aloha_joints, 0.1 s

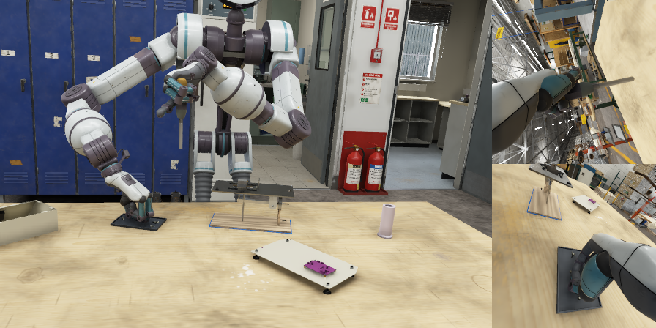R joints 38 57 -36 91 86 -51 -36, 628 -363 1, -9 9 -99, 69 73 0, 0, tips 25 49 133, 28 65 135, 9 54 83. L joints 68 -1 -54 97 -10 -71 -25, 801 -219 401, 86 34 -39, -40 91 -8, 0, tips 84 -118 98, 31 -42 86, 7 -44 75. Torso joints 517. Base. Camera 1966 -312 532, -95 20 -24, 19 98 6
[1.187, -0.021, -0.938, 1.692, -0.169, -1.236, -0.444, 0.00, 0.084, -0.118, 0.098, 0.031, -0.042, 0.086, 0.007, -0.044, 0.075, 0.663, 0.989, -0.633, 1.582, 1.496, -0.895, -0.635, 0.00, 0.025, 0.049, 0.133, 0.028, 0.065, 0.135, 0.009, 0.054, 0.083, 0.517, 0.000, 0.000, 0.000]

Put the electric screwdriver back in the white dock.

[1.188, -0.022, -0.935, 1.691, -0.165, -1.238, -0.445, 0.00, 0.083, -0.118, 0.099, 0.031, -0.042, 0.081, 0.008, -0.049, 0.070, 0.662, 0.988, -0.634, 1.581, 1.495, -0.895, -0.635, 0.00, 0.025, 0.052, 0.132, 0.029, 0.062, 0.133, 0.009, 0.054, 0.083, 0.517, 0.000, 0.000, 0.000]
